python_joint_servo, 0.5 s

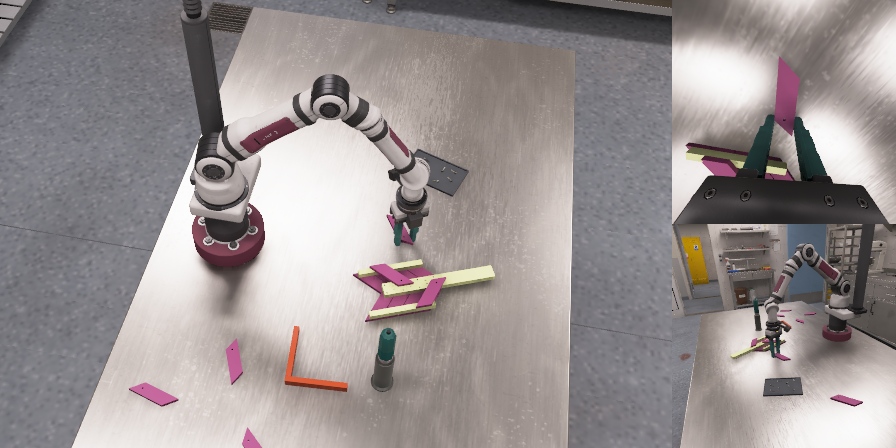R joints -9 47 99 -8 40 57, 413 72 14, -1 2 -100, 87 50 0, 27. Camera 445 -1022 1514, -11 59 -80, 98 19 1
arm.servo_j([-0.160, 0.821, 1.729, -0.141, 0.695, 1.000])
arm.gripper.move(0.027)

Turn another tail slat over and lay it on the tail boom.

arm.servo_j([-0.177, 0.819, 1.739, -0.174, 0.679, 1.052])
arm.gripper.move(0.039)
